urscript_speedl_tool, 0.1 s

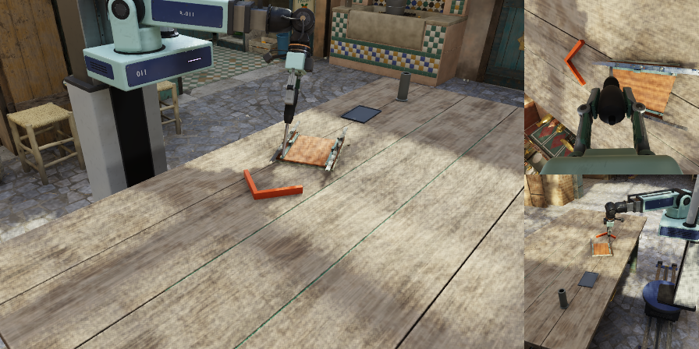R 85 442 1215, -15 89 -42, 29 45 84, 37. Base. Camera 610, 0 50 87, 100 0 0

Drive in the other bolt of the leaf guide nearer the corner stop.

speedl(in_tool([0.000, -0.051, -0.064, -0.14, -0.01, 0.00]), a=5)
rq_move(255)
set_base([0.000, 0.000, 0.00])
